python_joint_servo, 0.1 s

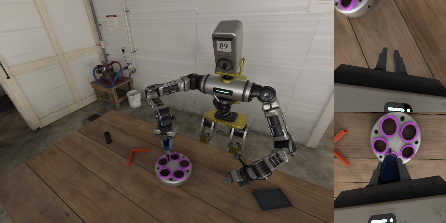R joints 87 37 -85 91 88 -93 40, 486 -164 201, 0 0 -100, -25 97 0, 33. L joints 25 32 -21 95 71 -94 74, 440 169 77, -2 -56 -83, -74 57 -37, 16. Torso joints 409. Base. Camera 1021 246 854, -68 -50 -54, -55 83 -7
right.servo_j([1.524, 0.643, -1.482, 1.587, 1.535, -1.627, 0.691])
right.gripper.move(0.033)
left.servo_j([0.444, 0.563, -0.363, 1.650, 1.245, -1.635, 1.292])
left.gripper.move(0.016)
torso.move(0.409)
base.move(0.000, 0.000, 0.000)

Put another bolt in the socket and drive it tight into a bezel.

right.servo_j([1.509, 0.756, -1.473, 1.598, 1.528, -1.625, 0.589])
right.gripper.move(0.023)
left.servo_j([0.458, 0.706, -0.434, 1.758, 1.169, -1.693, 1.052])
